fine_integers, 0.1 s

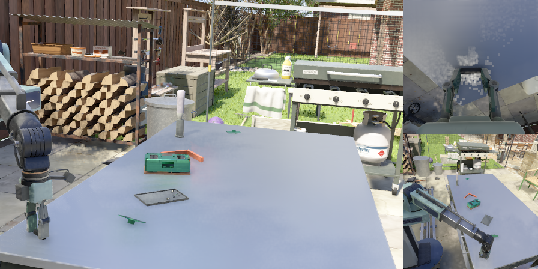R 528 -458 22, 2 0 -100, 87 -50 2, 43. Base. Camera 1148 -1490 555, -19 95 -23, 98 21 5
52795,-45847,2182,27099,15658,186,4293,0,0,0

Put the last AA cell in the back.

52798,-45852,2110,27102,15665,181,3805,0,0,0
